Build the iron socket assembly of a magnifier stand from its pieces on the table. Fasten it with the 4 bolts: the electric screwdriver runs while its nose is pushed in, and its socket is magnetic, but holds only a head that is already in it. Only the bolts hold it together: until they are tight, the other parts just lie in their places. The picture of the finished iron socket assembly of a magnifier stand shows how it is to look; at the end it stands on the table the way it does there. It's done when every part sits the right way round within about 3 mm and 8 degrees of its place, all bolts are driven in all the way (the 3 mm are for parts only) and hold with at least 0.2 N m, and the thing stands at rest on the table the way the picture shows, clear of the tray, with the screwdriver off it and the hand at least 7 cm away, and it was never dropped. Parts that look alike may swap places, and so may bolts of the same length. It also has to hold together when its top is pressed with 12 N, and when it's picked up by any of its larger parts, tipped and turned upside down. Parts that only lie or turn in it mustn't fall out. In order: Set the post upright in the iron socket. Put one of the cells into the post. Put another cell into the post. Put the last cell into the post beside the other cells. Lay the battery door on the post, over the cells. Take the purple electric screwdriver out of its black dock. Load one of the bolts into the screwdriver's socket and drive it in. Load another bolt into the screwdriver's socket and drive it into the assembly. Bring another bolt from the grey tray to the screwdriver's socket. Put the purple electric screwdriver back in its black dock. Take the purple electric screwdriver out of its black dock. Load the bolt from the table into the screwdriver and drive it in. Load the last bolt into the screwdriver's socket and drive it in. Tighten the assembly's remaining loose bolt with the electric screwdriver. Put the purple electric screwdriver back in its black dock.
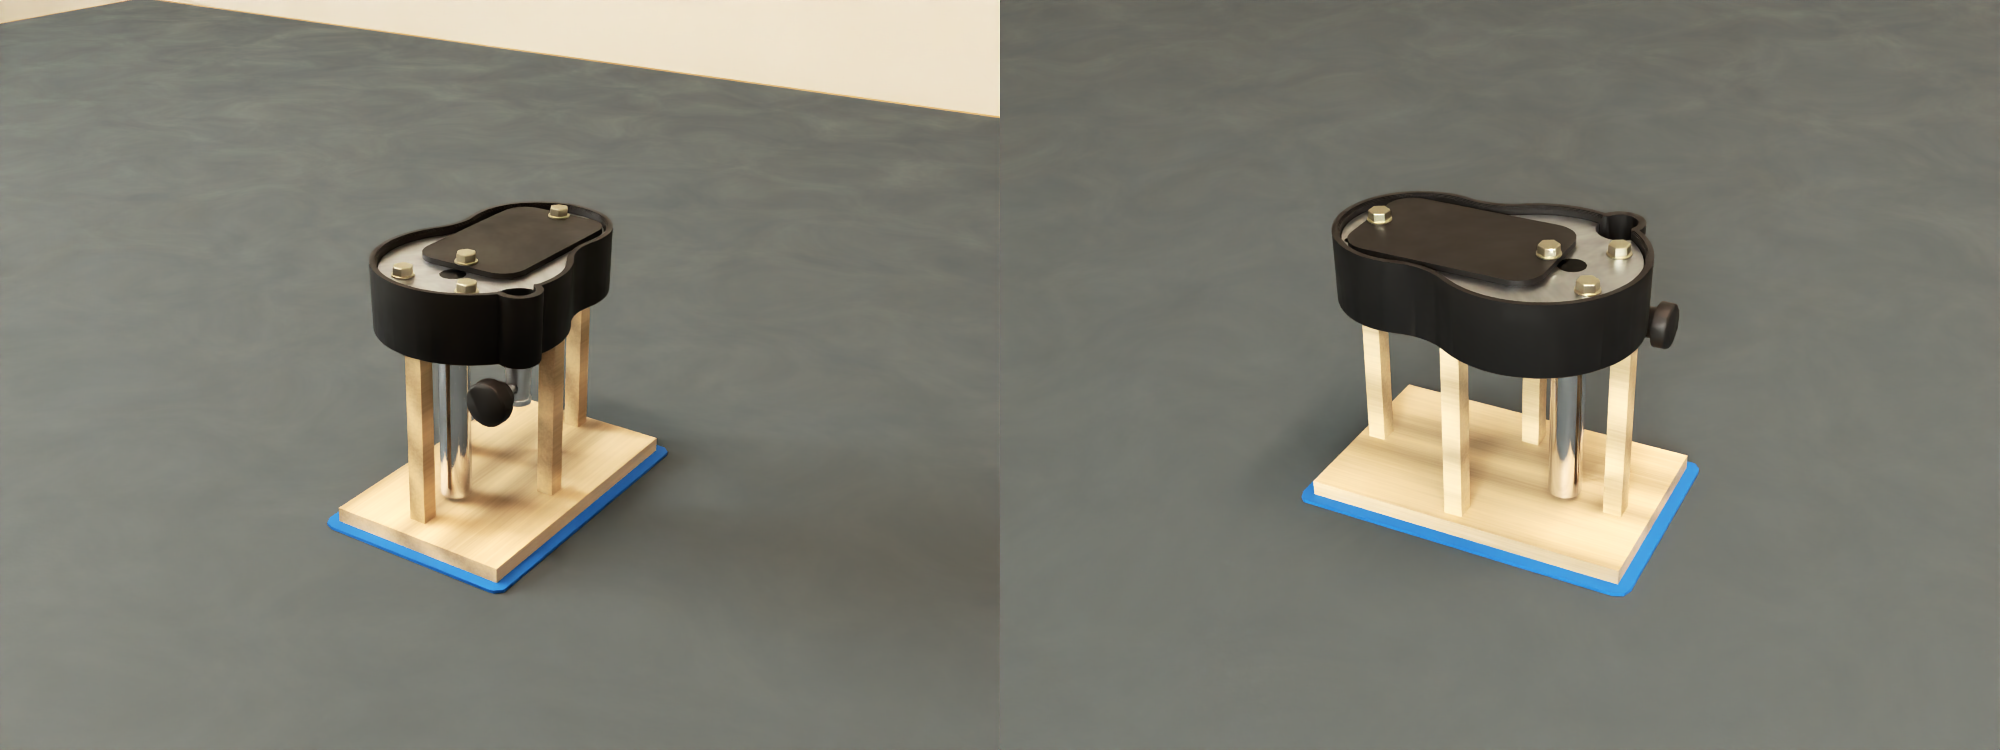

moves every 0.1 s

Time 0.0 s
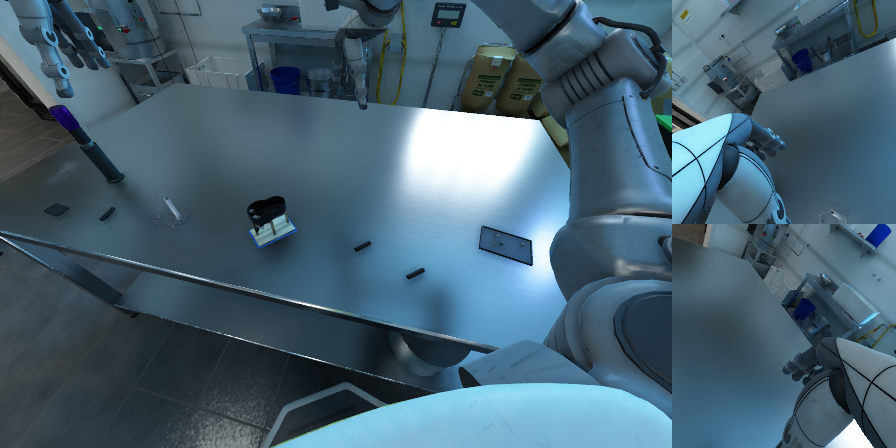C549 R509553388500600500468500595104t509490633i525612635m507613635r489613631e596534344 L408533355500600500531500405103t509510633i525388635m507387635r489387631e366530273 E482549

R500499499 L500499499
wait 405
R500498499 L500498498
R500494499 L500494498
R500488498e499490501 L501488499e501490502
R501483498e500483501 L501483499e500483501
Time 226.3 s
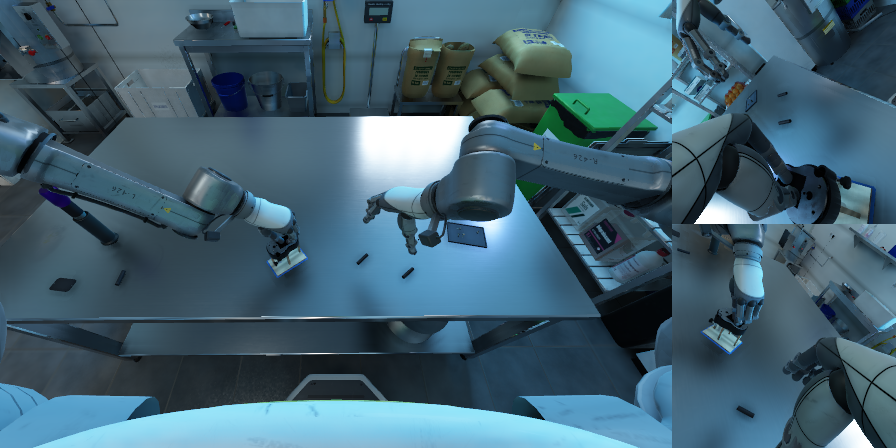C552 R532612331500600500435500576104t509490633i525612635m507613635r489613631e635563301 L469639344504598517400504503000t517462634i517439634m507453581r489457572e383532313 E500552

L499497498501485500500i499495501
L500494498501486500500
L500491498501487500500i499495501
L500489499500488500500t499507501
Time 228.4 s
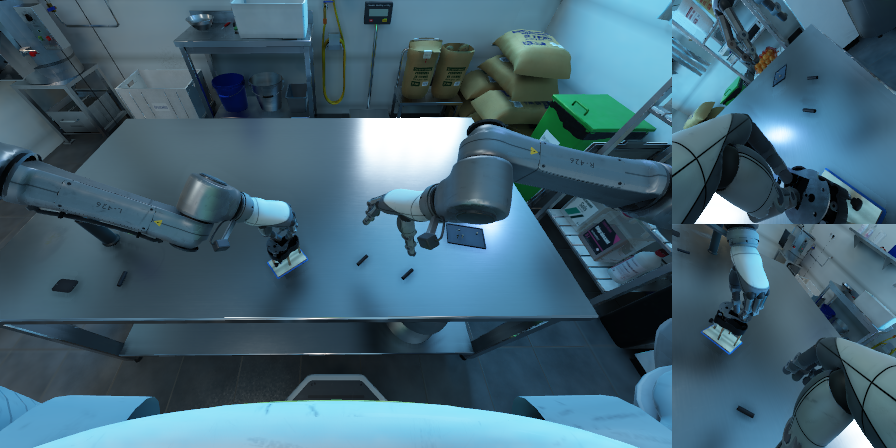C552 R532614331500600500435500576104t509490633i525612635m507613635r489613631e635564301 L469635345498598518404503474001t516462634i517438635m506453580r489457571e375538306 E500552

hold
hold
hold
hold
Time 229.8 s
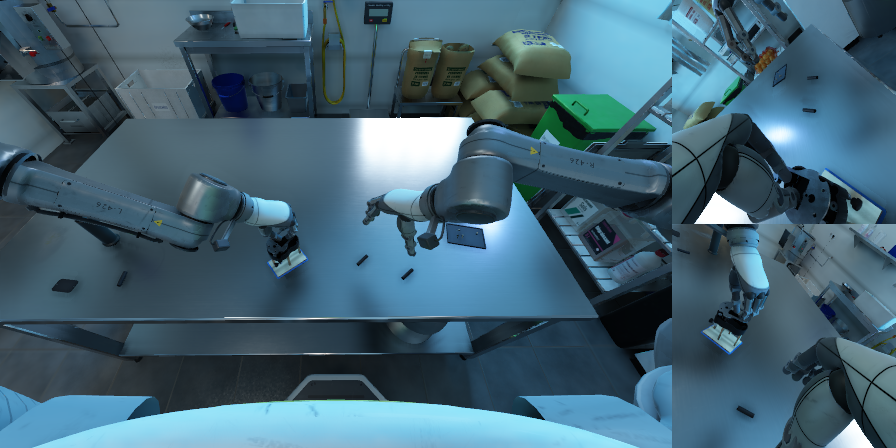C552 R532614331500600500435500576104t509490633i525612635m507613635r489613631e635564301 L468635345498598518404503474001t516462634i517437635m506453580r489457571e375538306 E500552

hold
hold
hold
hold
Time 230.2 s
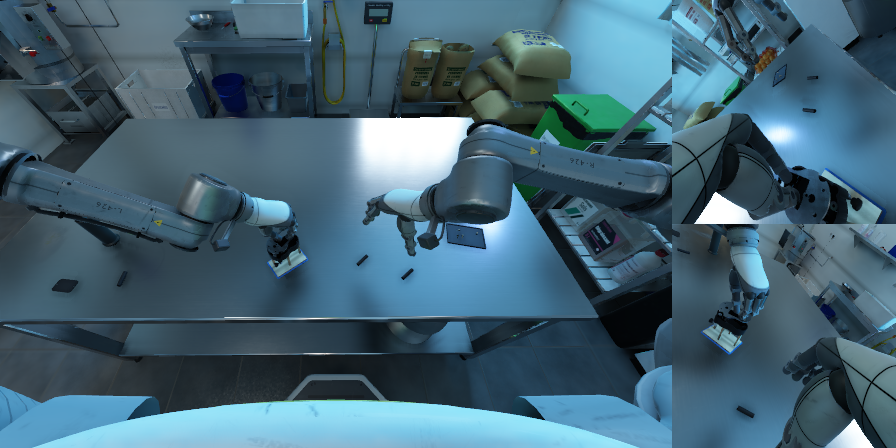C552 R532614331500600500435500576104t509490633i525612635m507613635r489613631e635564301 L468635345498598518404503474001t516462635i517437636m506453580r489457571e375538306 E500552

hold
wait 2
Lt500499499
hold
hold
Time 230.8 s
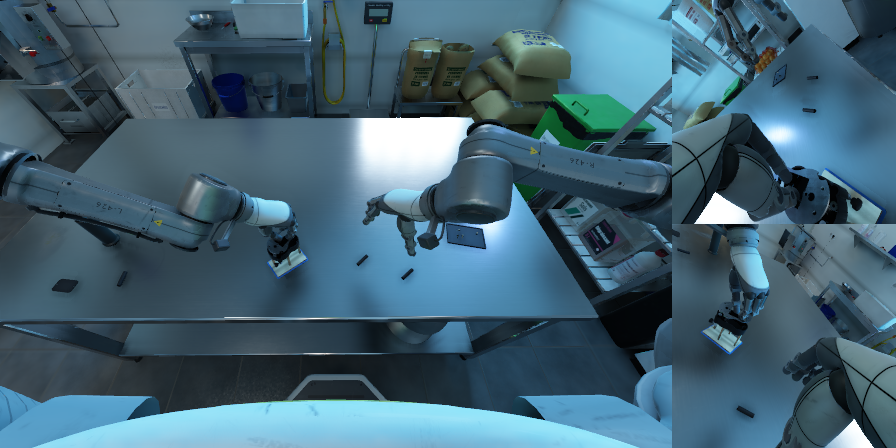C552 R532614331500600500435500576104t509490633i525612635m507613635r489613631e635564301 L468635345498598518404503474000t517461634i517437636m506453580r489457571e375538306 E500552

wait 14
Lt500500501
hold
hold
hold
hold
Lt500501499
hold
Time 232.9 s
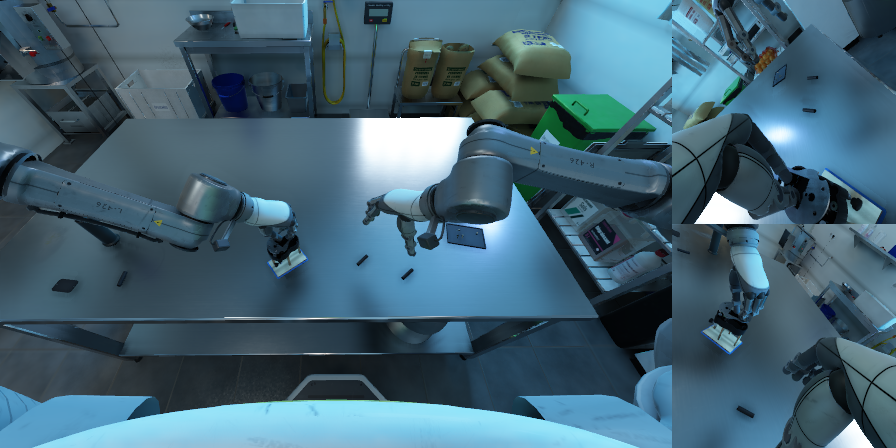C552 R532614331500600500435500576104t509490633i525612635m507613635r489613631e635564301 L468635345498598518404503474000t517462635i517438636m506453580r489457571e375538306 E500552

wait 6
Lt500499500
Li500499499
hold
Li500499500
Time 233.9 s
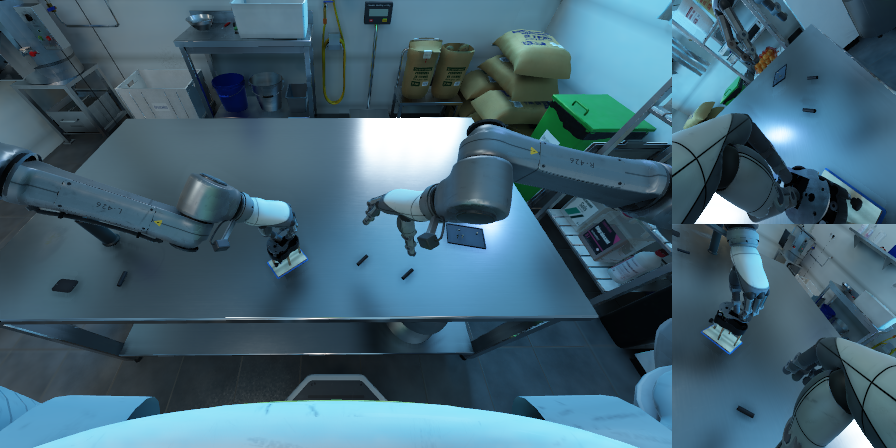C552 R532614331500600500435500576104t509490633i525612635m507613635r489613631e635564301 L468635345498598518404503474000t517461634i517438635m506453580r489457571e375538306 E500552

hold
Li500500501
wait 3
Lt500500501
hold
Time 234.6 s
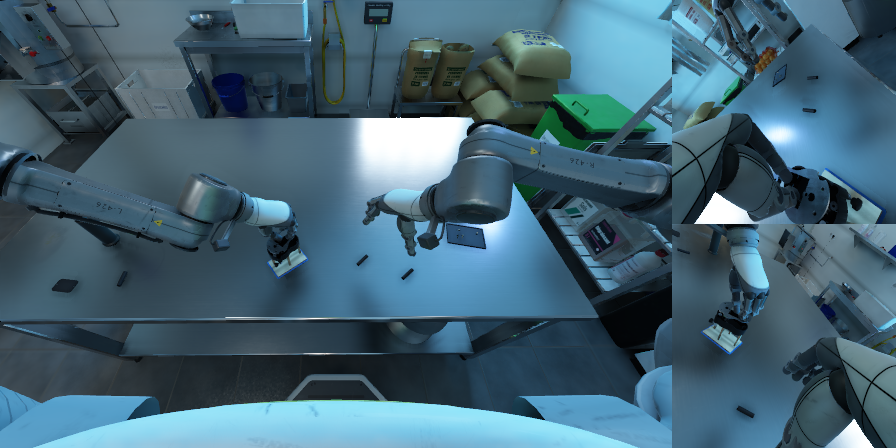C552 R532614331500600500435500576104t509490633i525612635m507613635r489613631e635564301 L469635345498598518404503474000t517461635i517437636m506453580r489457571e375538306 E500552

hold
hold
Lt500501500
hold
Lt500501499
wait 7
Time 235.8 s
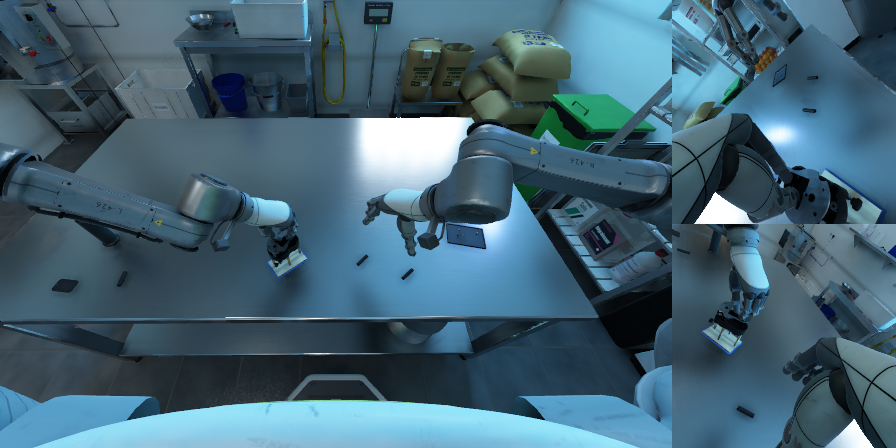C552 R532614331500600500435500576104t509490633i525612635m507613635r489613631e635564301 L469635345498598518404503474000t517462634i517438636m506453580r489457571e375538306 E500552

hold
Li499499499
hold
Lt500500501i500499500
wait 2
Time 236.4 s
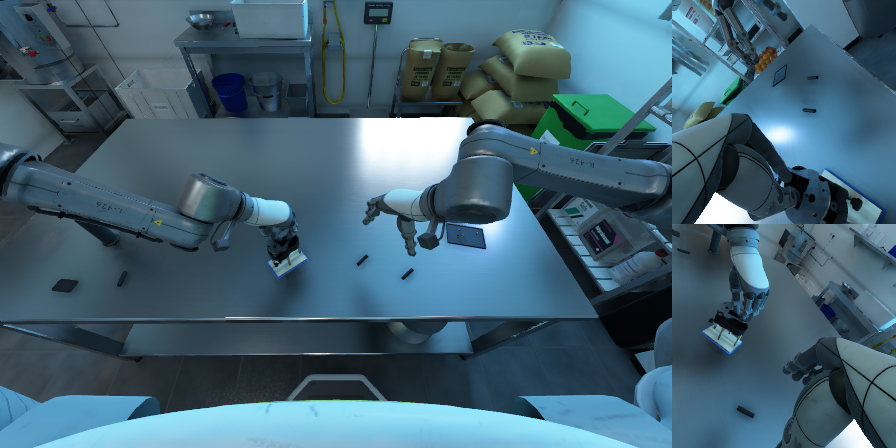C552 R532614331500600500435500576104t509490633i525612635m507613635r489613631e635564301 L468635345498598518404503474001t516462635i517437635m506453580r489457571e375538306 E500552

L500500499499502499500
L500501499498504499500
L500501500497506499500
L500502500496508498500t500499499
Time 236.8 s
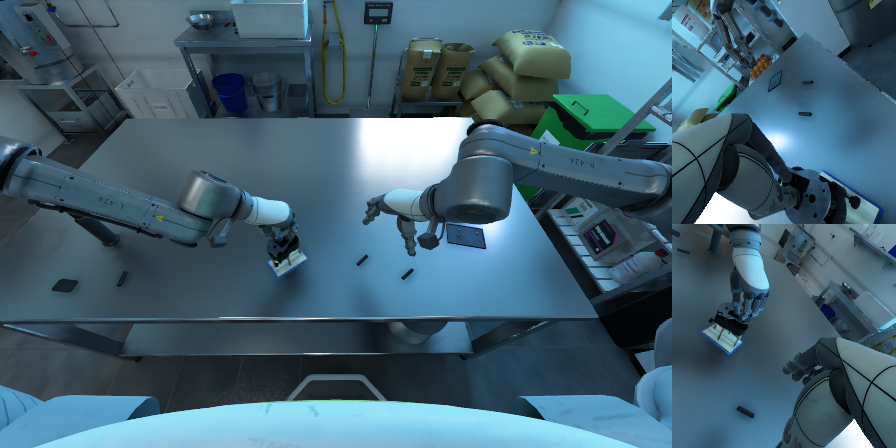C552 R532614331500600500435500576104t509490633i525612635m507613635r489613631e635564301 L469636345501599515402504480001t516462635i517437635m506453580r489457571e376536307 E500552

L500502500495509497500
L500502500496510498500
L500502500496509498500
L500502500495509498500t500501500
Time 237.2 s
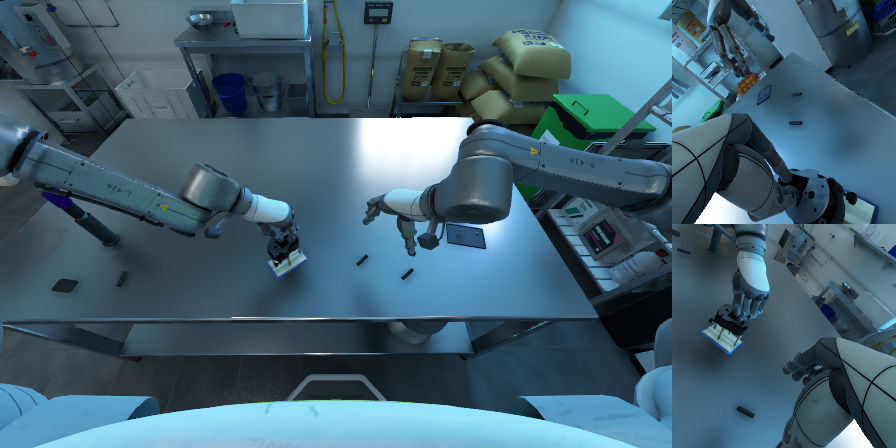C552 R532614331500600500435500576104t509490633i525612635m507613635r489613631e635564301 L469637344507599507400507494000t517461634i517437635m506453580r489457571e381531311 E500552

L500502500495508498500
L499502500496507498500
L499503499498506499500
L500503499499504499500
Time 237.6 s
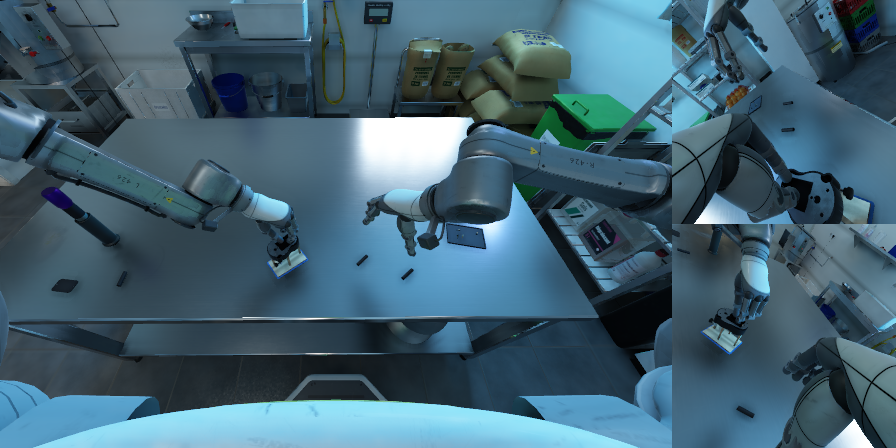C552 R532614330500600500435500576104t509490633i525612635m507613635r489613631e635564301 L469638344510599502401510504001t517462634i517437635m506453580r489457571e387528315 E500552

L501503499
L500504499
L500503499
L499503499
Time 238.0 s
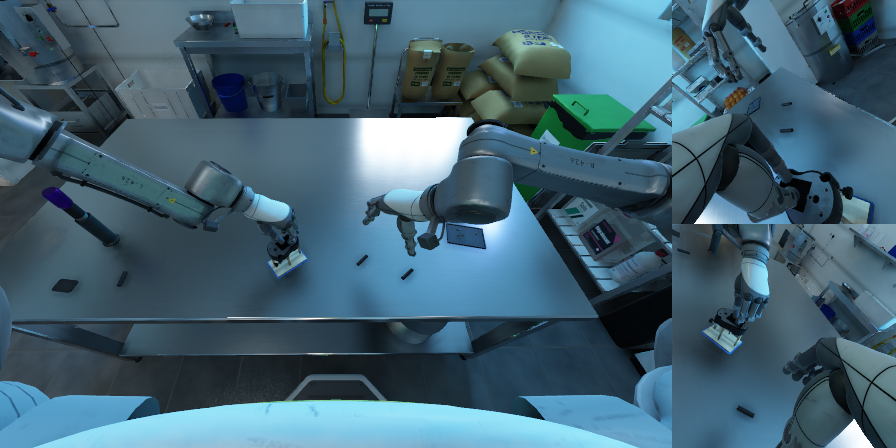C552 R532614331500600500435500576104t509490633i525612635m507613635r489613631e635564301 L469639345511599501401511504000t517462634i517437635m506453580r489457571e388529316 E500552

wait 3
L499503499
L499503499500500501500
hold
hold
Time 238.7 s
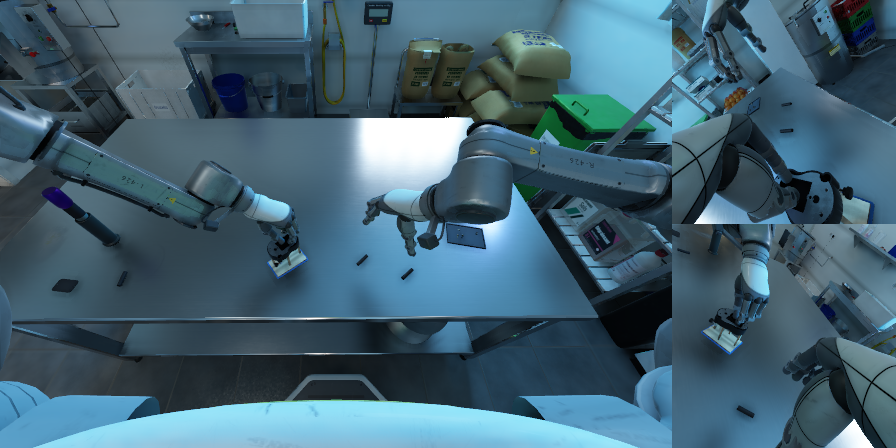C552 R532614331500600500435500576104t509490633i525612635m507613635r489613631e635565301 L469639345511599501401511505000t517462634i517438635m506453580r489457571e388529316 E500552

hold
hold
Li499499501
hold
hold
L499504499
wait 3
Li499498500
hold
hold
Li499498500
hold
Li499497501
hold
hold
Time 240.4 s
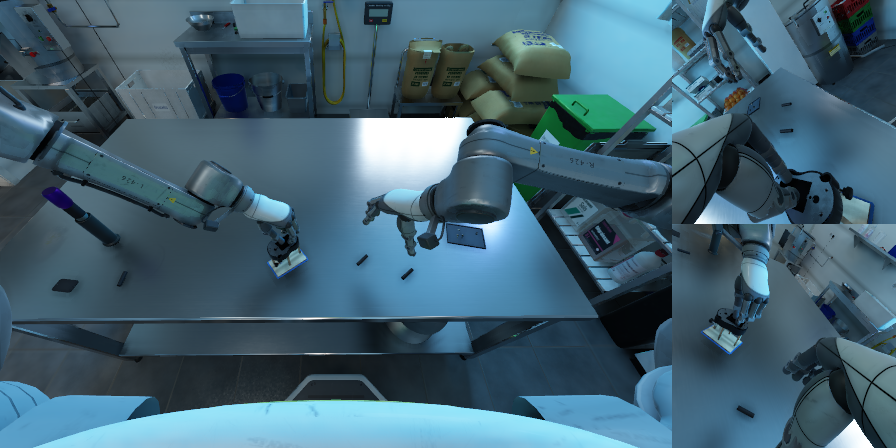C552 R532614331500600500435500576104t509490633i525612635m507613635r489613631e635565301 L469639345511599501401511505000t517462634i517438636m506453580r489457571e388529317 E500552

hold
hold
hold
hold
hold
hold
hold
hold
hold
Li499497501
hold
hold
hold
hold
hold
Li499496501
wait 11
L499503499
L499502499
L500500499500498501500i500498500
L500498499501494501500
L500497499501490502500t500501500i500501500
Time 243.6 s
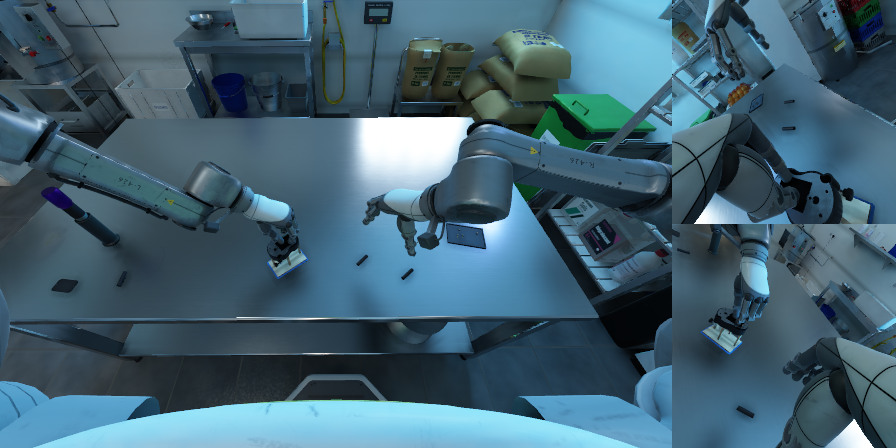C552 R532614330500600500435500576104t509490633i525612635m507613635r489613631e635564301 L469639345509600502400509499001t517462634i517436636m506453580r489457571e386529315 E500552

L500496499502486502500t500495499i501507498m500500499r500500499
L500496498503483502500t501487496i502515495m500500497r500500497
L499497498503482503500t502476491i504524490m500500496
L499498499503481503500t502479491i504520491r500500497
